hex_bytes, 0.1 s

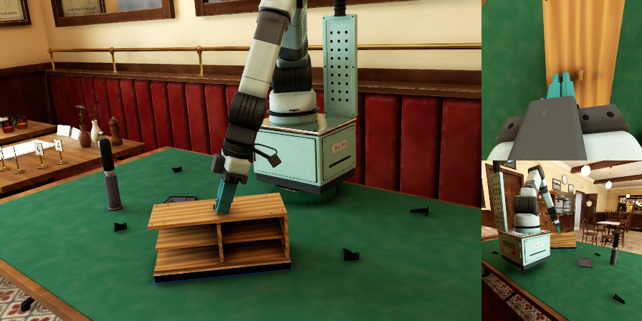R -73 419 1008, -32 94 -6, -24 -1 97, 6. Camera 573, -2 30 95, 100 8 0

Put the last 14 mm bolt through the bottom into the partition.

800800800800800800C42
